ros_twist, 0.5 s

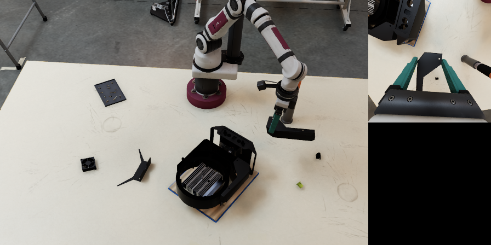R 325 245 201, -5 -10 -99, -97 26 2, 64. Camera 1338 30 1267, -68 -6 -73, -9 100 0

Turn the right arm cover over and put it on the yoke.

twist: {linear: {x: 0.055, y: -0.142, z: 0.043}, angular: {x: 0.03, y: 0.00, z: -1.09}}
gripper: {position: 0.054}
